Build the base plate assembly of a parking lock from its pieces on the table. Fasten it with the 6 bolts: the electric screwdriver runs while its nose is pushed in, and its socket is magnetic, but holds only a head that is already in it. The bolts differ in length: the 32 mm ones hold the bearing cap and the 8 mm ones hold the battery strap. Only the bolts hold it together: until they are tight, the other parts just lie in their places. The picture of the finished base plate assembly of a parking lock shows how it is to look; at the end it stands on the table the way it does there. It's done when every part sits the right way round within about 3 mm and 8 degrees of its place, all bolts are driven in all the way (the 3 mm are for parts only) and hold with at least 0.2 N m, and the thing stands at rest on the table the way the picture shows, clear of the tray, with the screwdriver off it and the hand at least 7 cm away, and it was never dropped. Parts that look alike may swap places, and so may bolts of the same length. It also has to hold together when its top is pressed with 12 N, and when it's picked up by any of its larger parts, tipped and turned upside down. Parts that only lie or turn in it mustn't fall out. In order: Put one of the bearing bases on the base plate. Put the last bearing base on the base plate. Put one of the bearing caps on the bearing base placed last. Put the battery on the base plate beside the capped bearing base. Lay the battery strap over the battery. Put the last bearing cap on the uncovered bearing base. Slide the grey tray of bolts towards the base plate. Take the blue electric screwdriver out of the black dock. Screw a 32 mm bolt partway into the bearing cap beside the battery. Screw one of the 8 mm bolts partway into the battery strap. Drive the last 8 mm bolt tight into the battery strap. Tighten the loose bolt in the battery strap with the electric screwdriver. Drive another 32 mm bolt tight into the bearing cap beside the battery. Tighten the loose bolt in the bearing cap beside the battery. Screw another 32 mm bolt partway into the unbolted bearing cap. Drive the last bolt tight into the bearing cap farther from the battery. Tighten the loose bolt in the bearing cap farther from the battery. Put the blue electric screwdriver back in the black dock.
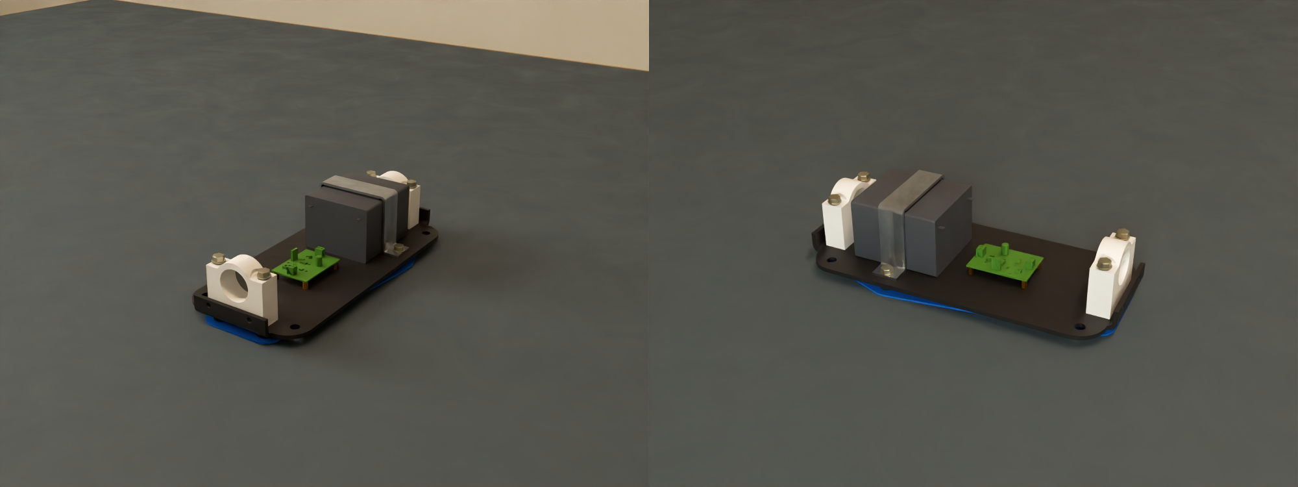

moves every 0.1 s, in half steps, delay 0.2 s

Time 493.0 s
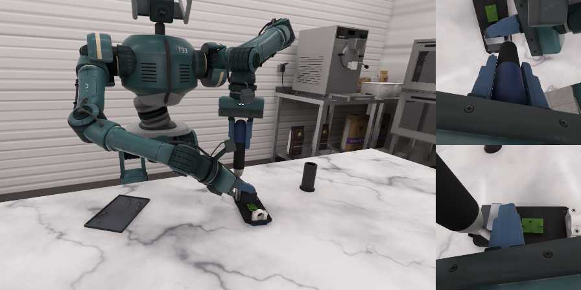C518 R524576403579550535540500408000e413536414 L515547407502600499402502520031e548470471

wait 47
L498498500
hold
L500498500
hold
hold
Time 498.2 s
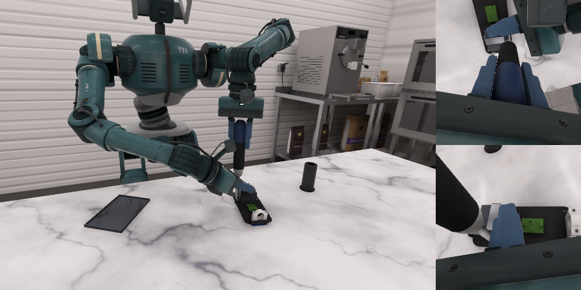C518 R524576403579550535540500408000e413536414 L515547407502600499402502520031e548470470

L500498502
hold
L498498500
L500500500502500500500
hold
L500502502
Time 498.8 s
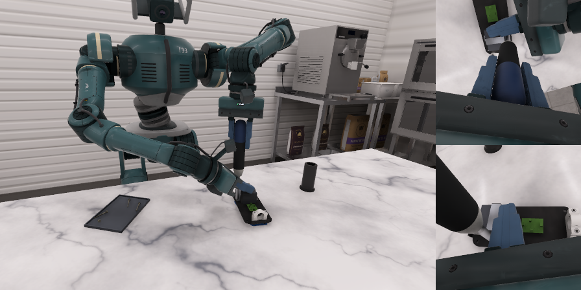C518 R524576403579550535540500408000e413536414 L515547407502600499402502520031e548470470

hold
hold
L500498500
hold
